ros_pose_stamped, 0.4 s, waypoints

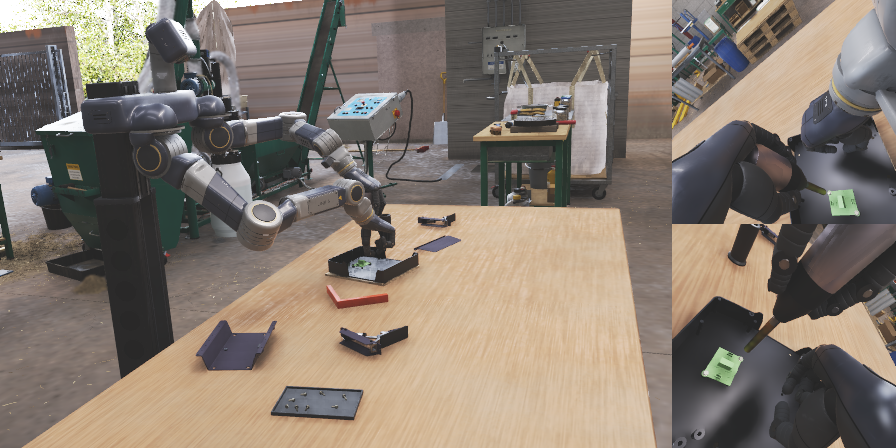R 574 58 58, 0 -1 -100, 64 77 -1, 2, tips 18 34 107, 18 60 108, 6 43 74, -10 40 66, -21 39 60. L 548 132 164, 0 1 -100, -98 18 0, 24, tips 14 -26 125, 26 -65 127, 5 -66 126, -10 -43 56, -22 -42 51. Base. Camera 683 -1692 580, -12 96 -23, 99 11 -6
right_pose: {position: {x: 0.5735, y: 0.0577, z: 0.0584}, orientation: {x: 0.342, y: 0.940, z: -0.003, w: 0.001}}
right_gripper: {position: 0.0020}
right_thumb: {thumb_x: 0.0177, thumb_y: 0.0345, thumb_z: 0.1065}
right_index: {index_x: 0.0181, index_y: 0.0595, index_z: 0.1077}
right_middle: {middle_x: 0.0061, middle_y: 0.0434, middle_z: 0.0743}
right_ring: {ring_x: -0.0099, ring_y: 0.0403, ring_z: 0.0662}
right_little: {little_x: -0.0210, little_y: 0.0393, little_z: 0.0596}
left_pose: {position: {x: 0.5482, y: 0.1323, z: 0.1642}, orientation: {x: -0.641, y: 0.767, z: 0.004, w: 0.002}}
left_gripper: {position: 0.0243}
left_thumb: {thumb_x: 0.0144, thumb_y: -0.0261, thumb_z: 0.1249}
left_index: {index_x: 0.0256, index_y: -0.0651, index_z: 0.1265}
left_middle: {middle_x: 0.0053, middle_y: -0.0657, middle_z: 0.1256}
left_ring: {ring_x: -0.0099, ring_y: -0.0432, ring_z: 0.0561}
left_little: {little_x: -0.0223, little_y: -0.0417, little_z: 0.0509}
base: {forward: 0.0000, left: 0.0000, turn_left: 0.000}

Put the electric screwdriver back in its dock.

right_pose: {position: {x: 0.5737, y: 0.0578, z: 0.0583}, orientation: {x: 0.342, y: 0.940, z: -0.003, w: 0.001}}
right_gripper: {position: 0.0019}
right_thumb: {thumb_x: 0.0177, thumb_y: 0.0345, thumb_z: 0.1066}
right_index: {index_x: 0.0183, index_y: 0.0601, index_z: 0.1082}
right_middle: {middle_x: 0.0065, middle_y: 0.0435, middle_z: 0.0746}
right_ring: {ring_x: -0.0099, ring_y: 0.0408, ring_z: 0.0656}
right_little: {little_x: -0.0211, little_y: 0.0398, little_z: 0.0593}
left_pose: {position: {x: 0.5483, y: 0.1322, z: 0.1651}, orientation: {x: -0.641, y: 0.767, z: 0.004, w: 0.002}}
left_gripper: {position: 0.0095}
left_thumb: {thumb_x: 0.0184, thumb_y: -0.0501, thumb_z: 0.1179}
left_index: {index_x: 0.0224, index_y: -0.0504, index_z: 0.1222}
left_middle: {middle_x: 0.0059, middle_y: -0.0564, middle_z: 0.1214}
left_ring: {ring_x: -0.0099, ring_y: -0.0428, ring_z: 0.0562}
left_little: {little_x: -0.0221, little_y: -0.0419, little_z: 0.0513}
